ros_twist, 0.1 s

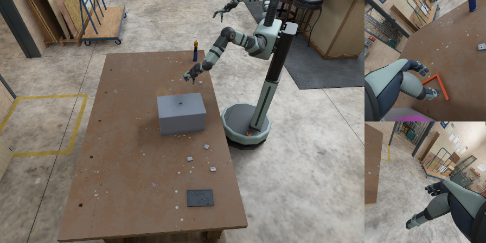R 542 -358 283, 17 15 -97, 96 -27 13, 81, tips 13 -10 103, 18 89 104, 3 89 105, -11 90 102. L 439 511 194, -5 -12 -99, -97 25 2, 49, tips 13 -9 105, 20 -71 106, 5 -70 105, -9 -34 55. Base. Camera -83 1746 1251, 29 -60 -75, -90 -43 0

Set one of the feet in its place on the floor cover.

right_twist: {linear: {x: 0.000, y: 0.000, z: 0.000}, angular: {x: 0.00, y: 0.00, z: 0.00}}
right_gripper: {position: 0.081}
right_thumb: {thumb_x: 0.000, thumb_y: 0.000, thumb_z: 0.000}
right_index: {index_x: 0.000, index_y: 0.000, index_z: 0.000}
right_middle: {middle_x: 0.000, middle_y: 0.000, middle_z: 0.000}
right_ring: {ring_x: 0.000, ring_y: 0.000, ring_z: 0.000}
left_twist: {linear: {x: 0.014, y: -0.218, z: -0.085}, angular: {x: -0.01, y: -0.06, z: -0.69}}
left_gripper: {position: 0.023}
left_thumb: {thumb_x: 0.011, thumb_y: -0.105, thumb_z: -0.030}
left_index: {index_x: 0.000, index_y: 0.059, index_z: -0.009}
left_middle: {middle_x: 0.001, middle_y: 0.055, middle_z: -0.010}
left_ring: {ring_x: 0.000, ring_y: 0.000, ring_z: 0.000}
cmd_vel: {linear: {x: 0.000, y: 0.000}, angular: {z: 0.00}}
